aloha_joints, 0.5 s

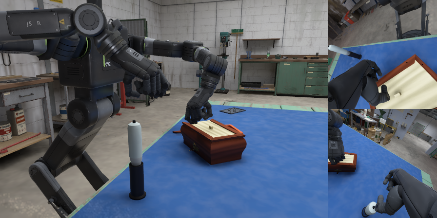R joints 56 94 -48 123 93 -54 26, 385 -336 278, -4 26 -97, 99 17 0, 20, tips 17 23 106, 17 71 108, 7 44 74, -10 40 67, -21 39 60. L joints 86 15 -97 77 108 -72 -81, 455 -6 127, 24 12 -96, 70 66 26, 15, tips 17 -25 106, 18 -68 108, 6 -43 73, -10 -40 65, -22 -39 59. Torso joints 308. Base. Camera 649 -895 401, -35 91 -24, 93 36 -1
[1.498, 0.258, -1.687, 1.346, 1.878, -1.256, -1.409, 0.16, 0.017, -0.025, 0.106, 0.018, -0.068, 0.108, 0.006, -0.043, 0.073, -0.010, -0.040, 0.065, -0.022, -0.039, 0.059, 0.973, 1.636, -0.843, 2.150, 1.631, -0.943, 0.459, 0.21, 0.017, 0.023, 0.106, 0.017, 0.071, 0.108, 0.007, 0.044, 0.074, -0.010, 0.040, 0.067, -0.021, 0.039, 0.060, 0.308, 0.000, 0.000, 0.000]

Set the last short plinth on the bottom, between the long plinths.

[1.506, 0.250, -1.678, 1.331, 1.884, -1.270, -1.412, 0.16, 0.017, -0.025, 0.106, 0.018, -0.068, 0.108, 0.006, -0.043, 0.074, -0.010, -0.040, 0.065, -0.021, -0.039, 0.060, 0.973, 1.636, -0.843, 2.150, 1.631, -0.943, 0.459, 0.21, 0.016, 0.023, 0.106, 0.017, 0.072, 0.108, 0.007, 0.044, 0.074, -0.010, 0.040, 0.067, -0.021, 0.039, 0.059, 0.308, 0.000, 0.000, 0.000]
